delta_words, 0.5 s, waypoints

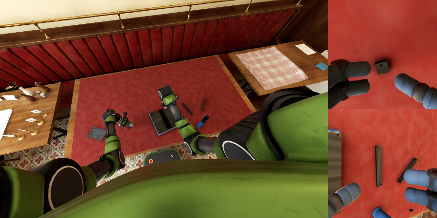R 80 779 454, 50 76 41, 59 -65 48, 47, tips 0 -32 130, 12 31 131, -12 32 131. L -318 943 298, 0 100 0, 99 0 -11, 26, tips 0 22 129, 12 -21 131, -12 -21 131. Base. Camera 1737, 0 90 44, 100 0 0

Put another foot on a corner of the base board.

R right 0 open 1t500500500i500500500m500499500 L left 2 down 21 near 5 ccw 22 close 18t500490496i500508497m500508497 B500500500
